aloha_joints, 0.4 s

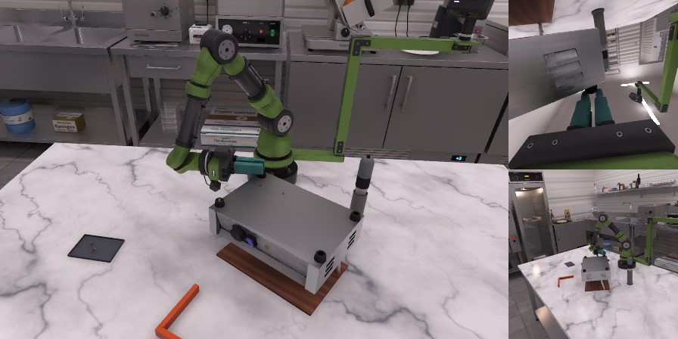R joints 49 34 -1 126 -79 -136 66, 239 -36 187, 14 99 5, -99 14 0, 12. Camera 1017 -8 666, -85 -4 -53, -6 100 2
[0.858, 0.592, -0.023, 2.202, -1.377, -2.368, 1.147, 0.13]

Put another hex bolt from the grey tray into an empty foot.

[0.907, 0.498, -0.009, 2.188, -1.368, -2.397, 1.283, 0.13]
